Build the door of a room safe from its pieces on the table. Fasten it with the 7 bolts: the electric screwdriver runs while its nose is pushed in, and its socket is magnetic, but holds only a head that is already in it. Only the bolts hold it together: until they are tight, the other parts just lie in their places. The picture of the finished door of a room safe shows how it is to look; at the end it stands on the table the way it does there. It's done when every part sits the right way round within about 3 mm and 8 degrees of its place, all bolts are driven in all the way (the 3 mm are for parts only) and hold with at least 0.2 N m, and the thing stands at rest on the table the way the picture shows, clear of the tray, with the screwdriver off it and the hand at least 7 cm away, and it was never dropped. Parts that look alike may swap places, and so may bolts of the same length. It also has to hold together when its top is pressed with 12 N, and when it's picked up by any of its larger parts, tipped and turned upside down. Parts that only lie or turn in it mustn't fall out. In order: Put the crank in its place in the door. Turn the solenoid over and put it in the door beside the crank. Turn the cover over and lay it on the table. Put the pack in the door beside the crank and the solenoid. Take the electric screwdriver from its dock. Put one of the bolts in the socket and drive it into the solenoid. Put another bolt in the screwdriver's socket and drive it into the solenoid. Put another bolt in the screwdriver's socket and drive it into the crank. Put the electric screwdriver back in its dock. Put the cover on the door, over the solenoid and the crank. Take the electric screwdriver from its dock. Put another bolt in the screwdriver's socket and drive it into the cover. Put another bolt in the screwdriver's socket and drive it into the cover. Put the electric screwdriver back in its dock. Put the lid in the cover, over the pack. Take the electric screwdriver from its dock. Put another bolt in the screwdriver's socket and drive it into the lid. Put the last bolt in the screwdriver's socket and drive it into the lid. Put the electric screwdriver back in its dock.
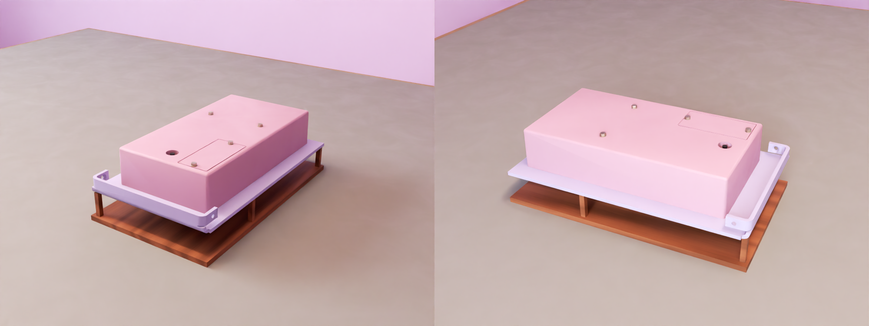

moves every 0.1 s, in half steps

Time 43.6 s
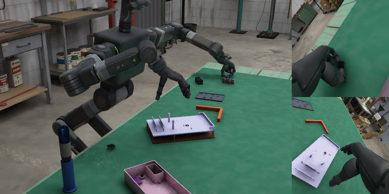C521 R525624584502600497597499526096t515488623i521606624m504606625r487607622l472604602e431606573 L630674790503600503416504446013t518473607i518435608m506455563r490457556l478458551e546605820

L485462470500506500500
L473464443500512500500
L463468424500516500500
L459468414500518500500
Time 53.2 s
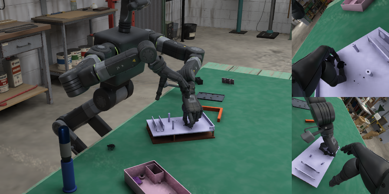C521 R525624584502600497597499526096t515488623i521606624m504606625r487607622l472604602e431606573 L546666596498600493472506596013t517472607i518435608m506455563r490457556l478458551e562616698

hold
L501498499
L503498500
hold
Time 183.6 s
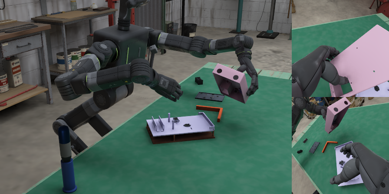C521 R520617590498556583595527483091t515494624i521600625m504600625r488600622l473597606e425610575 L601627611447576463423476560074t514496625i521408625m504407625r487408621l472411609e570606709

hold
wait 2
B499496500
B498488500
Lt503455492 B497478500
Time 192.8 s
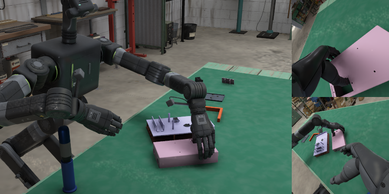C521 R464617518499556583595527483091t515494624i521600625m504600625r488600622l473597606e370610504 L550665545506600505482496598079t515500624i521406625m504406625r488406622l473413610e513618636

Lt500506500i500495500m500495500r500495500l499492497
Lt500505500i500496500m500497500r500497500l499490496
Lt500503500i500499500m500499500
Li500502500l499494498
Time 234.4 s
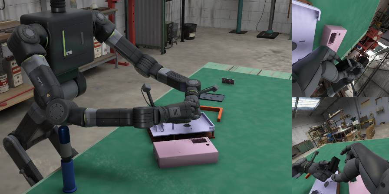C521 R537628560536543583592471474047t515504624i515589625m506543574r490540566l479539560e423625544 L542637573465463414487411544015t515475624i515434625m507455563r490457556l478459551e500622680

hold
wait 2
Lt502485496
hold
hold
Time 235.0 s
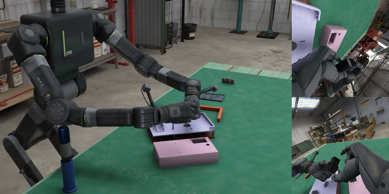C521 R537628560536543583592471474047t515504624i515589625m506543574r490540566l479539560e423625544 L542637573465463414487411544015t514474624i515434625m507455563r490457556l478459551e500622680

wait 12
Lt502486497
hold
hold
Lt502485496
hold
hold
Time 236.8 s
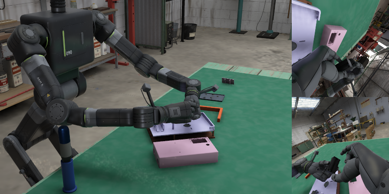C521 R537628560536543583592471474047t515504624i515589625m506543574r490540566l479539560e423625544 L542637573465463414487411544015t514474624i515434625m507455563r490457556l478459551e500622680

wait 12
Li502513497
hold
hold
Lt502486497i502515496
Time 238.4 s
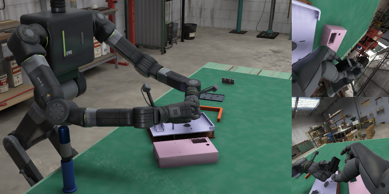C521 R537628560536543583592471474047t515504624i515589625m506543574r490540566l479539560e423625544 L542637573465463414487411544015t514474624i515433626m507455563r490457556l478459551e500622680

Lt502487497
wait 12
Lt501487497
hold
hold
hold
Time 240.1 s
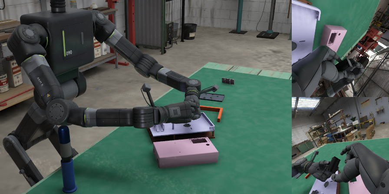C521 R537628560536543583592471474047t515504624i515589625m506543574r490540566l479539560e423625544 L542637573465463414487411544015t515474624i515433626m507455563r490457556l478459551e500622680

R500500503 L493488504
R503506506499500499500 L483464517497502497500
R507516510496500498500 L471446525495506491500
R510524516493500498500 L467442523492510486500
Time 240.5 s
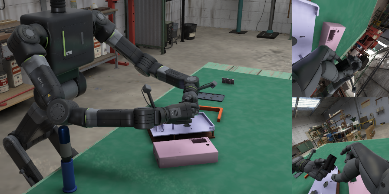C521 R538630561536543583592471475047t515504624i515589625m506543574r490540566l479539560e424625545 L540631575463462415486412545015t515474624i515433626m507455563r490457556l478459551e500622685

R512532521490500498500 L466454511490514484500
R514538523490502498500 L466470496489516483500
R514540526490502498500 L465482486489516480500
R515540527490502498500 L465492481488516479500
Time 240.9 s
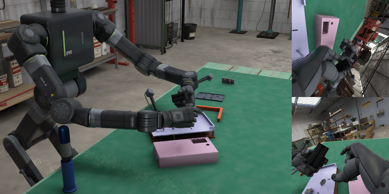C521 R541637565537548579592468476047t515504624i515589625m506543574r490540566l479539560e427626549 L533625576450462422481417552015t515474624i515433626m507455563r490457556l478459551e500622686

R515536527490500498500 L467496479488514479500
R515534524490500498500 L469498477488514481500
R512526519493500498500 L474498478490512484500i503515496
R510522516493500498500 L479498481493510487500
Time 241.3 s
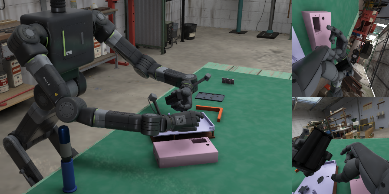C521 R543644569538552577591466478047t515504624i515589625m506543574r490540566l479539560e430626554 L528625572440463429476424560015t515474624i515433626m507455563r490457556l478459551e499623680

R505514511 L485498487496508490500t500486497
hold
R500498503
L497498500t502486497
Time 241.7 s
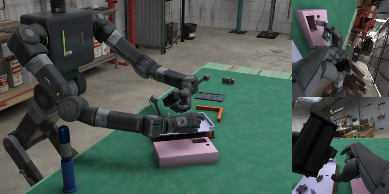C521 R545647571538554575591465479047t515504624i515589625m506543574r490540566l479539560e431626555 L525625570434465433475427563015t513474624i516433626m507455563r490457556l478459551e499623678

hold
R497498500 Lt503486496
Li501515496
hold
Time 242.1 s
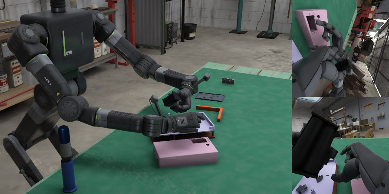C521 R545647571538554575591465479047t515504624i515589625m506543574r490540566l479539560e431626555 L525625570435465433475427563015t514474624i516433626m507455563r490457556l478459551e499623678

hold
hold
hold
hold
hold
hold
hold
hold
hold
hold
hold
hold
hold
hold
hold
hold
hold
hold
hold
Lt501487497
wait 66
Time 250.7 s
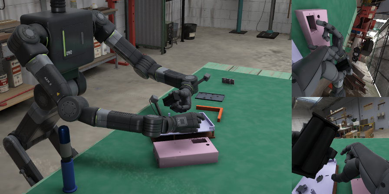C521 R545647571538554575591465479047t515504624i515589625m506543574r490540566l479539560e431626555 L525625570435465433475427563015t514474624i515433626m507455563r490457556l478459551e499623678

R499496499500502497500 L497498500501500504500
R499494496500504494500 L497500500505500509500
R500490492500506492500 L496500498508500514500
R502488490502506490500 L494500497512500519500
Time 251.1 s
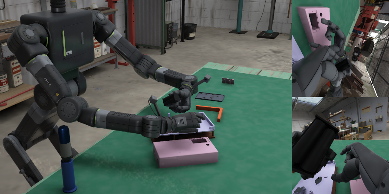C521 R545646570542552574589462476047t515504624i515589625m506543574r490540566l479539560e430627556 L525626570437463432480423560015t514474624i515433626m507455563r490457556l478459551e499623678

R502486487502508487500 L493500496514502523500e510488502
R502486487502510484500 L494500497516502526500
R503484486500512483500 L494502497518502530500
R503482486502512482500 L492504497520502533500
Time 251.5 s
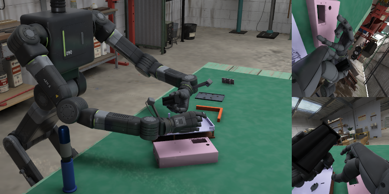C521 R547643567552547572583453470047t515504624i515589625m506543574r490540566l479539560e429629558 L524626569444460428496414551015t514474624i515433626m507455563r490457556l478459551e500621678

R503482486502514482500 L492504497522502534500
R503482486502512482500 L493502496522502534500
R503484486502512482500 L492502497520502536500
R502484484503512480500e503504514 L492502497519502534500
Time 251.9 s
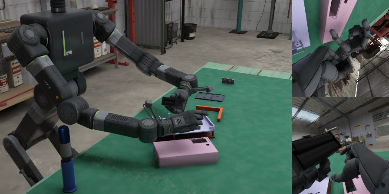C521 R548640564563538567574444463047t515504624i515589625m506543574r490540566l479539560e429630562 L523627568453458423519409538015t514474624i515433626m507455563r490457556l478459551e502619678

R502486487503512480500 L492502497519502532500
R503484486503512483500 L493500496519500532500
R503484489502512484500e505500511 L492500497518500530500
R502486490502510487500 L492500497516502526500
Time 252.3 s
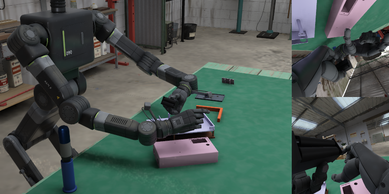C521 R549637562572530562564436456047t515504624i515589625m506543574r490540566l479539560e430631565 L522627568461459417538411527015t514474624i515433626m507455563r490457556l478459551e502618678

R500490492500508489500 L494500497514502520500
R500492494502506490500e507498504 L496498496510502516500
R500494497502504493500 L494498497505500511500
hold
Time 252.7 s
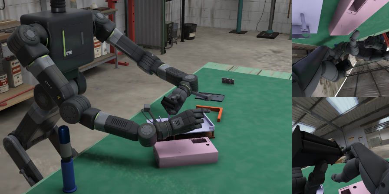C521 R550636560576525560558434453047t515504624i515589625m506543574r490540566l479539560e430631566 L522627567465460415547414521015t514474624i515433626m507455563r490457556l478459551e503617677

hold
hold
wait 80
R496496496 L501492504
R492496489 L505484511
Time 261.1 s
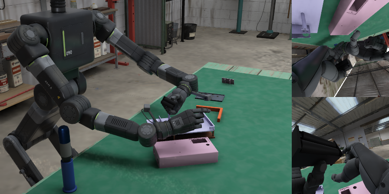C521 R549636560576525560558434453047t515504624i515589625m506543574r490540566l479539560e430631566 L522627567465460415547414521015t514474624i515433626m507455563r490457556l478459551e503617677

R489496483e493498481 L512474521499504496500
R488498481 L516470529496508487500
R489498486 L525472534494516473500
L527482540487526457500
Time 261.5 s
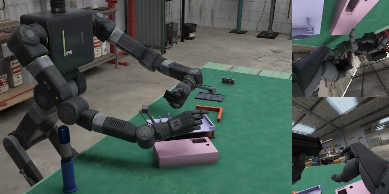C521 R548636557576525560558434453047t515504624i515589625m506543574r490540566l479539560e429631563 L526622573454462419538410521015t514474624i515433626m507455563r490457556l478459551e505614679

R496498498 L533488543483534444500
L532496542482538440500
L530498537483538439500
L528502535483538439500
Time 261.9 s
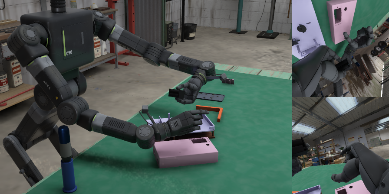C521 R548636557576525560558434453047t515504624i515589625m506543574r490540566l479539560e429631563 L532623582424478439506404526015t514474624i515433626m507455563r490457556l478459551e510605672

L525502532482538437500
L523504530482538437500
L521504530482538437500
L519506532484538437500
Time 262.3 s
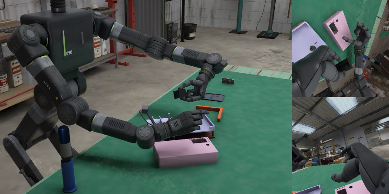C521 R548636557576525560558434453047t515504624i515589625m506543574r490540566l479539560e429631563 L537626589408508462475412541015t514474624i515433626m507455563r490457556l478459551e513596665

L516506531482540437500e513468505
L516508529482540437500
L515510527482538437500
L512510527483536439500
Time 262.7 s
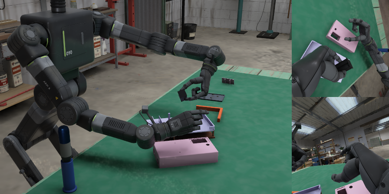C521 R548636557576525560558434453047t515504624i515589625m506543574r490540566l479539560e429631563 L541629595412544483455433559015t514474624i515433626m507455563r490457556l478459551e515591668

L511512529483538439500
L509514530482538437500
L509516530482538437500
L509516530482538440500e500506564
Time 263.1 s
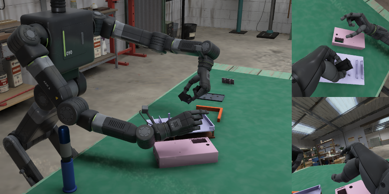C521 R548636557576525560558434453047t515504624i515589625m506543574r490540566l479539560e429631563 L545633601435576496451462578015t514474624i515433626m507455563r490457556l478459551e516593680

L509520530482538440500
L508526531482538440500
L505534531482536440500
L504538533482536440500
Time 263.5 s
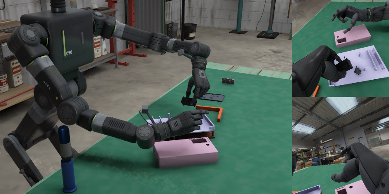C521 R548636557576525560558434453047t515504624i515589625m506543574r490540566l479539560e429631563 L548640607470595498463490593015t514474624i515433626m507455563r490457556l478459551e515595693

L501542527484532446500
L501542518488526459500
L500544508492516474500
L500546503
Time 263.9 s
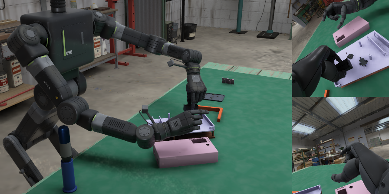C521 R548636557576525560558433453047t515504624i515589625m506543574r490540566l479539560e429631563 L550649610494600493478505597015t514474624i515434626m507455563r490457556l478459551e511600702

L496546498
L494540500
L496524501
hold
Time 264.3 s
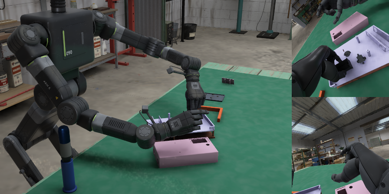C521 R548636557576525560558434453047t515504624i515589625m506543574r490540566l479539560e429631563 L550656611494600493478505597015t514474624i515434626m507455563r490457556l478459551e509604702

hold
hold
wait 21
L499498499501502499500
L499502499
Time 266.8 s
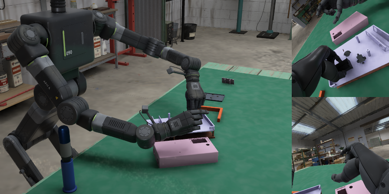C521 R548636557576525560558434453047t515504624i515589625m506543574r490540566l479539560e429631563 L550656610495600494479505598015t514474624i515434626m507455563r490457556l478459551e509604702

L500504497
L501508499499500499500
L501506499
hold
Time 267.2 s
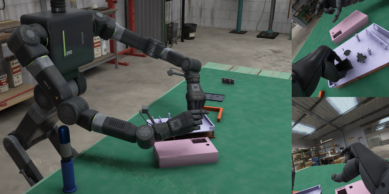C521 R548636557576525560558434453047t515504624i515589625m506543574r490540566l479539560e429631563 L550658610495600493479506598015t514474624i515434626m507455563r490457556l478459551e509605701

hold
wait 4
L497498497
L497500497
L496502498e503496497
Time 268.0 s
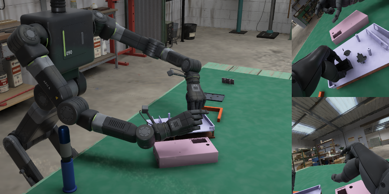C521 R548636557576525560558434453047t515504624i515589625m506543574r490540566l479539560e429631563 L550658610495600493479506598015t514474624i515434626m507455563r490457556l478459551e509605701

L496504498
hold
hold
hold
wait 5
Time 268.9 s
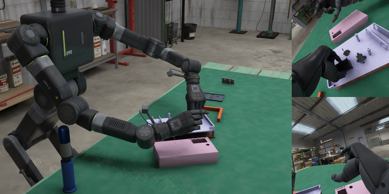C521 R548636557576525560558434453047t515504624i515589625m506543574r490540566l479539560e429631563 L550659610495600493479506598015t514474624i515434626m507455563r490457556l478459551e509604701

hold
L497498500
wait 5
Le494514494
Lt501492498i501509498
Lt500499500i500502500
Lt500501500i500499500
Lt500501500i500498500
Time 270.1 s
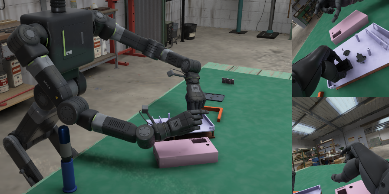C521 R548636557576525560558434453047t515504624i515589625m506543574r490540566l479539560e429631563 L550659610495600493479506598018t514476624i515432626m507455563r490457556l478459551e508606701

Lt500502500i500498500
Lt500502500i500498500
Lt500505500i500494500m500501503r500501502l500501502
Lt501504500m500501507r500501504l500501503
Lt501502500i501497499m500501509l501503504
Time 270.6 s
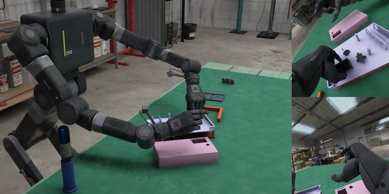C521 R548636557576525560558434453047t515504624i515589625m506543574r490540566l479539560e429631563 L550659610495600493479505598024t514480624i515426626m507456565r490458558l478459552e508606701

Lr500501506l501501505
Lm500500505
Lr500501505l500500503
Lr500501503
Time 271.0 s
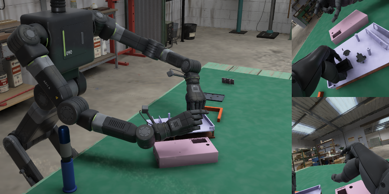C521 R548636557576525560558434453047t515504624i515589625m506543574r490540566l479539560e429631563 L550659610495600493479505598024t515480624i515426625m507457573r490459565l479461558e508606701

Lr500500502l500500502
Lr500500501
hold
hold
Lm500500501
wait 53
Rt500497500i501504500m500500508r500499503
Rt500491500i503510500m499508528r500498518l501496509
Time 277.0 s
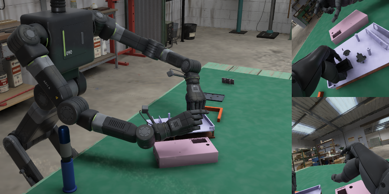C521 R548636557576525560558434453049t515503624i515591625m506543579r490539568l479539560e429631563 L550659610495600493479506598024t515480624i516426625m507457575r490460566l478461559e508606701

Rt500486499i505511500m498535546r498519546l499505533
Rt500487499i505511499m498557541r494555552l495533547
Rt500492499i503507499m499547524r498560537l490563534
Rm500529505r500545511l492557512
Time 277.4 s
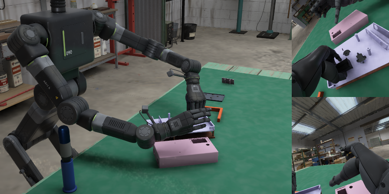C521 R548636557576525560558433453096t515488623i521605624m504596626r486591624l472582610e429631563 L550659610495600493479506598024t515480624i516426625m507457575r490460566l478461559e508606701

Rt500499500m500514500r502522498l496535495
Rr501511498l501513494
hold
hold
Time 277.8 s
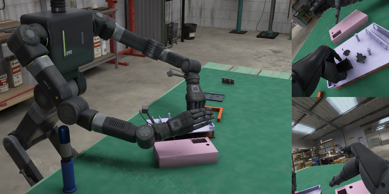C521 R548636557576525560558433453096t515488623i521605625m504606626r488607622l472604602e429631563 L550659610495600493479506598024t515480624i516426625m507457575r490460566l478461559e508606701

hold
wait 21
R493498498497500500500 L499494499
R483498494491496503500 L497484500
R469496488481492507500e467506460 L496470498
